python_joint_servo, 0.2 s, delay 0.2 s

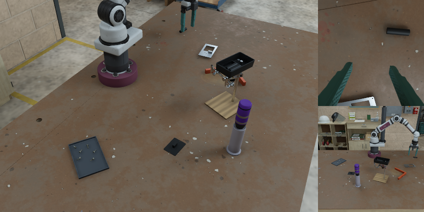R joints -75 46 85 -16 58 74, 118 448 70, 0 -1 -100, 24 97 -1, 68. Camera 682 -855 767, -37 66 -66, 87 49 1
arm.servo_j([-1.317, 0.806, 1.489, -0.284, 1.006, 1.298])
arm.gripper.move(0.068)

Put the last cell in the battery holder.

arm.servo_j([-1.422, 0.927, 1.321, -0.281, 1.047, 1.365])
